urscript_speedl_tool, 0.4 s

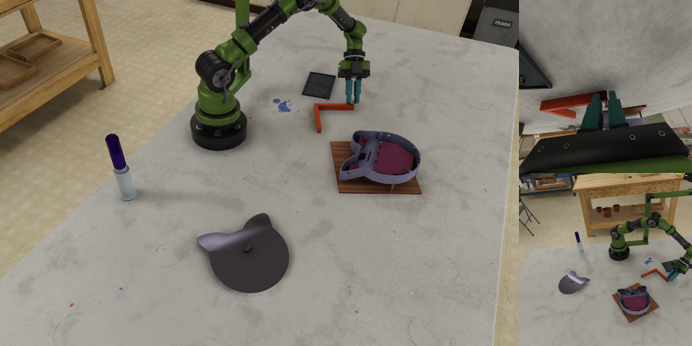R 317 783 1139, -1 76 -65, 100 0 0, 15. Camera 811, 1 70 71, 100 -1 0

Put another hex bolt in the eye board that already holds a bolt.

speedl(in_tool([-0.044, 0.000, -0.007, -0.01, 0.48, -0.01]), a=5)
rq_move(214)
